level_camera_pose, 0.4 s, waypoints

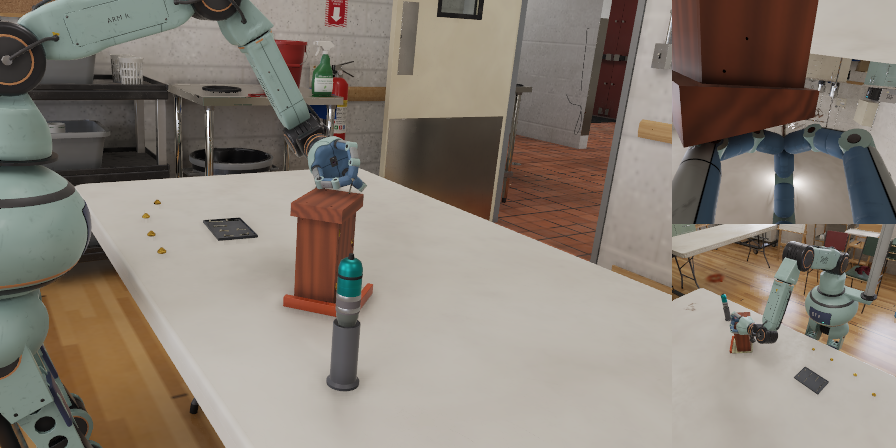R 48 272 1161, 41 16 -90, 87 -38 33, 0, tips 0 -8 132, 7 4 132, -7 4 131. Base. Camera 494, 2 29 96, 100 -6 0
R512568540541516410587462533000t500500500i500500500m500500500 B500500500

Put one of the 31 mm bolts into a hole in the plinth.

R512568541541516410587462533006t500497500i503501500m497502500
